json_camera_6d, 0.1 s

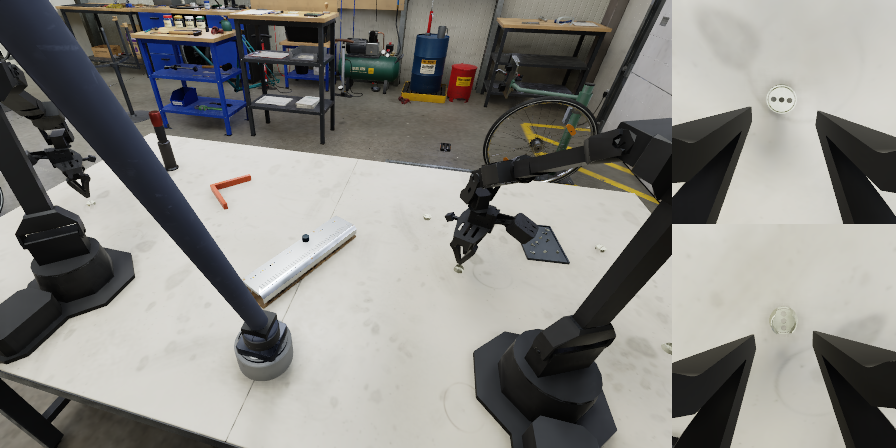R 293 72 775, 2 79 61, 60 -50 63, 36. L -727 -93 982, -2 81 58, 65 45 -61, 40. Camera 571, 1 -80 -60
{"right": {"position": [0.293, 0.072, 0.775], "rotation": [-0.803, -0.350, 0.483, 0.596, -0.504, 0.625], "gripper": 0.036}, "left": {"position": [-0.727, -0.093, 0.982], "rotation": [0.756, -0.369, 0.540, 0.654, 0.451, -0.608], "gripper": 0.040}}

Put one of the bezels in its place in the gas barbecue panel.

{"right": {"position": [0.293, 0.078, 0.780], "rotation": [-0.798, -0.356, 0.487, 0.602, -0.499, 0.623], "gripper": 0.034}, "left": {"position": [-0.727, -0.093, 0.982], "rotation": [0.757, -0.368, 0.540, 0.654, 0.450, -0.609], "gripper": 0.040}}
